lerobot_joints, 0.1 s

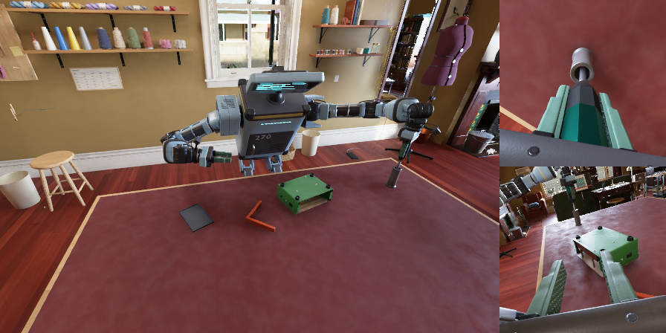R joints 8 65 30 122 -31 63 -72, 382 -288 214, 20 98 -8, 98 -20 0, 40. L joints 131 74 -83 84 -89 106 -141, 488 543 192, -1 0 -100, 48 -88 0, 31. Torso joints 322. Base. Camera 1260 -399 688, -84 20 -51, 23 97 0
{"right_j1.pos": 7.7, "right_j2.pos": 64.5, "right_j3.pos": 29.7, "right_j4.pos": 122.4, "right_j5.pos": -31.5, "right_j6.pos": 62.7, "right_j7.pos": -71.6, "right_grip.pos": 37, "left_j1.pos": 131.4, "left_j2.pos": 74.5, "left_j3.pos": -82.7, "left_j4.pos": 84.3, "left_j5.pos": -89.2, "left_j6.pos": 106.1, "left_j7.pos": -141.4, "left_grip.pos": 28, "t1.pos": 322.4, "forward.pos": 0.0, "left.pos": 0.0, "turn_left.pos": 0.0}

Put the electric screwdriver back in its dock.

{"right_j1.pos": 7.6, "right_j2.pos": 64.4, "right_j3.pos": 29.8, "right_j4.pos": 122.4, "right_j5.pos": -31.5, "right_j6.pos": 62.8, "right_j7.pos": -71.6, "right_grip.pos": 37, "left_j1.pos": 127.8, "left_j2.pos": 75.9, "left_j3.pos": -83.4, "left_j4.pos": 86.1, "left_j5.pos": -89.7, "left_j6.pos": 101.8, "left_j7.pos": -141.2, "left_grip.pos": 14, "t1.pos": 322.5, "forward.pos": 0.0, "left.pos": -0.2, "turn_left.pos": 0.0}
